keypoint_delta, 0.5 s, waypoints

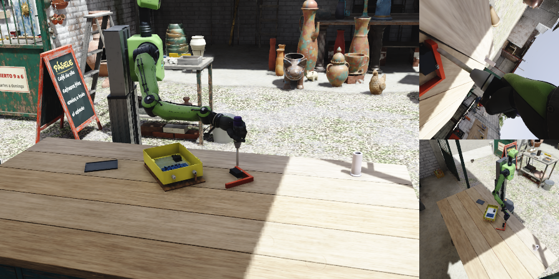R 116 651 1669, 27 12 -95, 95 13 28, 0, tips 35 63 103, 19 35 71, 5 34 71, -9 30 66. Base. Camera 1590, -1 37 93, 100 3 0

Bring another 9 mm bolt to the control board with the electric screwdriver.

R497508502504501500504501500t498503498i503511486m501508485r499512488
